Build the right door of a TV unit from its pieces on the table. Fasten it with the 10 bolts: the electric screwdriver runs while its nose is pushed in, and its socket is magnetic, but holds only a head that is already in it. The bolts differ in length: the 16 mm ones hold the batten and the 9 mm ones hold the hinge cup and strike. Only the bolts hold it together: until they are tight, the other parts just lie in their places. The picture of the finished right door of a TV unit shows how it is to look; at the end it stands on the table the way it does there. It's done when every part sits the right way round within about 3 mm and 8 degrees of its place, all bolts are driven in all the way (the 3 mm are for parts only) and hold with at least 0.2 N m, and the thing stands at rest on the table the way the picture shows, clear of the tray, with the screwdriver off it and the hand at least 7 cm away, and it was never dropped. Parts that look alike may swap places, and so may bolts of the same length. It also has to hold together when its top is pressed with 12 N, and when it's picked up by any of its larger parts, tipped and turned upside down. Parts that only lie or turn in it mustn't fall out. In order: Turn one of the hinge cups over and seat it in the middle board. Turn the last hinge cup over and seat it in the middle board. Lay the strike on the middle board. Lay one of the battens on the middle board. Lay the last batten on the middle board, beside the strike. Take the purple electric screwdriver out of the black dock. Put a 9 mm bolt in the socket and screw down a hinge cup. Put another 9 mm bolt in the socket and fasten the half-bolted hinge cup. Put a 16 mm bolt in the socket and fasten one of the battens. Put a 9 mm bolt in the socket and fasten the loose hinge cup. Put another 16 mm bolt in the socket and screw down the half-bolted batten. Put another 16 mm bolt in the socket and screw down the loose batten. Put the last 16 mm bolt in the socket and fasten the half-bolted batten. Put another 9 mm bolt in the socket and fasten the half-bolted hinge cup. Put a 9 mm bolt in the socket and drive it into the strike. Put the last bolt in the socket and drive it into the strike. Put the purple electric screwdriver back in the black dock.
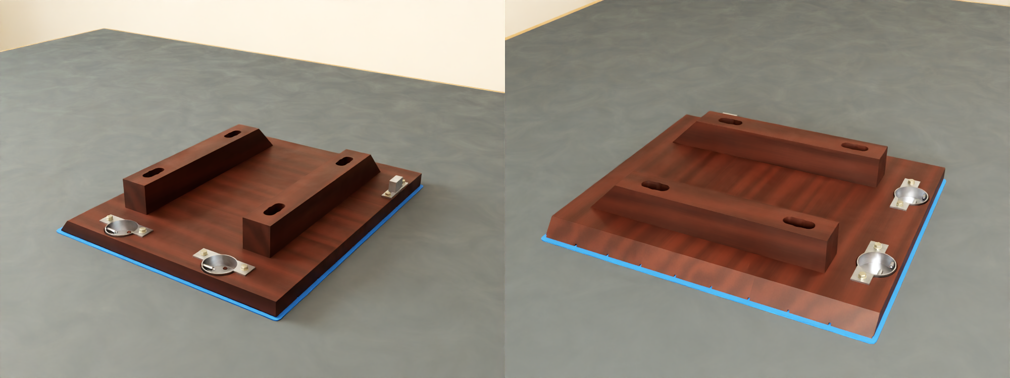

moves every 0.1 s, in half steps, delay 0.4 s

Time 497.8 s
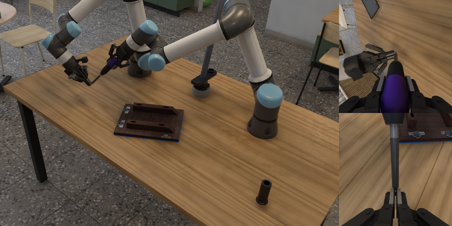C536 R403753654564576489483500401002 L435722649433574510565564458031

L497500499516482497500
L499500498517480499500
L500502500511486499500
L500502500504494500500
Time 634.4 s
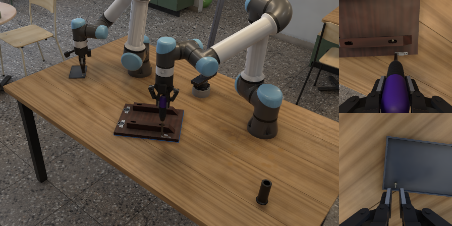C536 R383769713500600500479500598012 L501730574498600499599501483031

L500502500
hold
hold
hold
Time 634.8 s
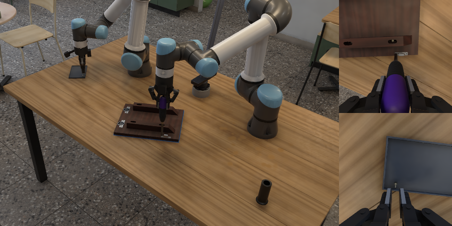C536 R383769713500600500479500598012 L501731574498600499599501483031

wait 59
L500502500
L500508500
L500512500
L500512500502500499500
hold
hold
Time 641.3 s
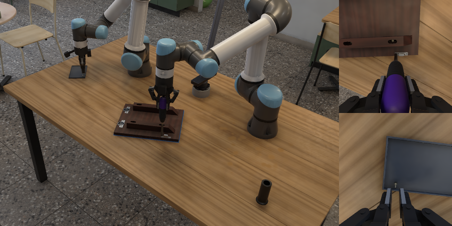C536 R383769713500600500479500598012 L501731574498600499599501483031

hold
hold
hold
L503510501
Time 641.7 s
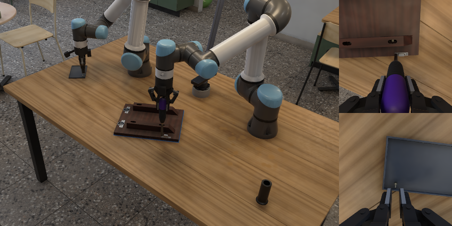C536 R383768713500600500479500598012 L501732573499600499599501483031

hold
R496504500 L501510502
R493510499 L501510502
R490516498 L501510502
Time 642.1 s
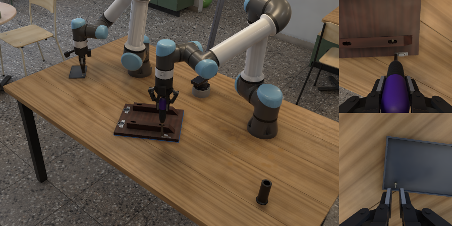C536 R383768713500600500479500598012 L501732573499600499599501483031

R489520496 L500512500
R492518497
R496512500
R498508501
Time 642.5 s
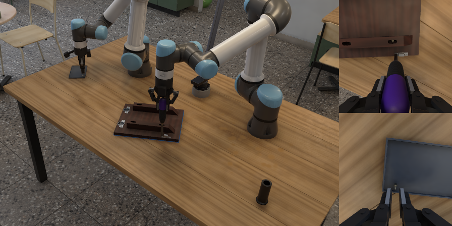C536 R382769713500600500479500598012 L501733573499600499599501483031

R498508501 L503510501
hold
L501512502
R500500500501500502496
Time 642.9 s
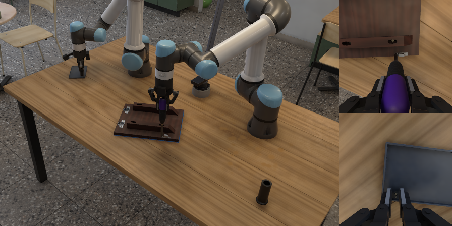C536 R380773713500600500479500598012 L501733573499600499599501483031

hold
R502502499
R502502499499500498497
hold
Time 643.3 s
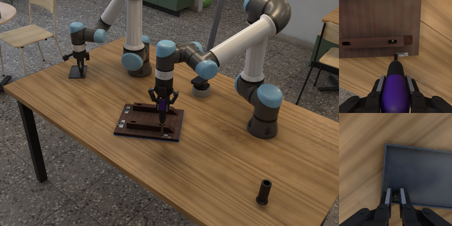C536 R380774713500600500479500598012 L501733573499600499599501483031

hold
hold
L503512501
hold
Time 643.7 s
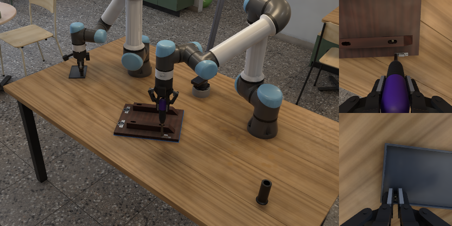C536 R380774713500600500479500598006 L501733573499600499599501483031

hold
hold
R494502501
R487500501
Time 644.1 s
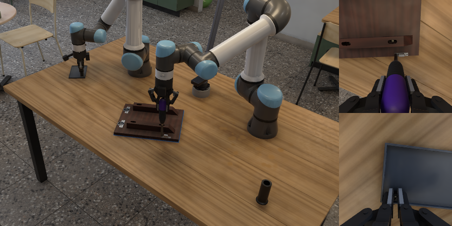C536 R380774713500600500479500598006 L501733573499600499599501483031

R481500502
R478502501
R485502500
R491500500501500502506
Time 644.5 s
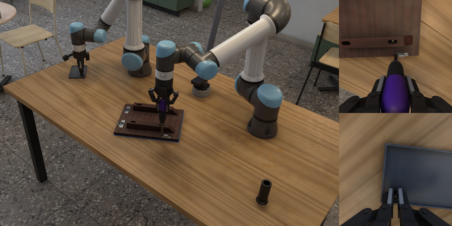C536 R380774713500600500479500598006 L501733573499600499599501484031

hold
hold
hold
hold
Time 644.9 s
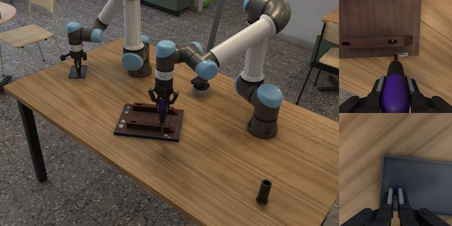C536 R376774713500600500479500598006 L501733573499600499599501483031

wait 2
R501498502
R503496503
R511490504
R517486503500500500503
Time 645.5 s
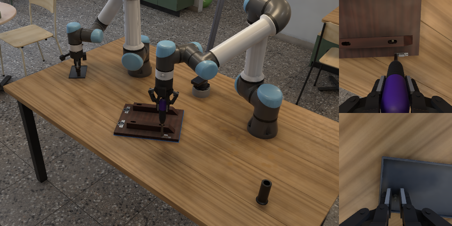C536 R375774713499600500479500598012 L501733573499600499599501483031

R518486505
R515492504
R508496503499500498496
hold
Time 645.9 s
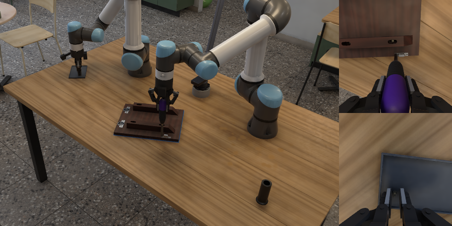C536 R376773713499600500479500598012 L501733573499600499599501483031

hold
hold
hold
hold
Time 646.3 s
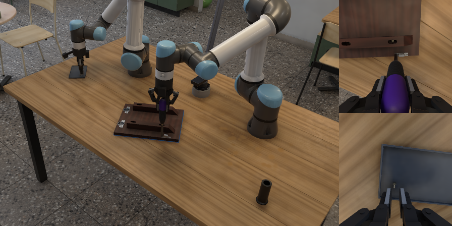C536 R379771714500600500479500598011 L501733573499600499599501483031

hold
hold
hold
hold
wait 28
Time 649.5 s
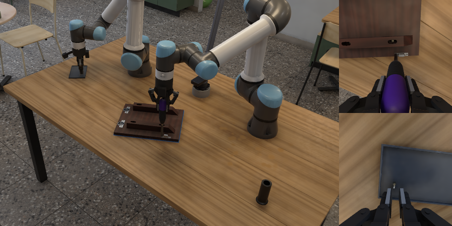C536 R379771714500600500479500598011 L501733573499600499599501483031

hold
R502500499500502500503
R504504498500504500500
R503508497500506500497
R501510497500506500500
R499510498
R499508498501502502500
R502508499
R500506500500500500500
